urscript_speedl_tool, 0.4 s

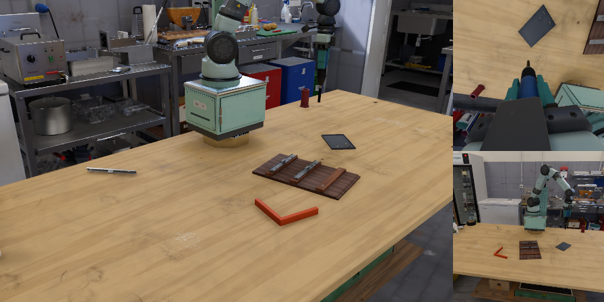R 384 353 1691, 0 100 0, -45 0 -89, 35. Camera 647, 0 40 92, 100 0 0

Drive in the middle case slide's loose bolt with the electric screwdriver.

speedl(in_tool([0.048, 0.220, -0.009, 0.00, 0.02, 0.67]), a=5)
rq_move(255)
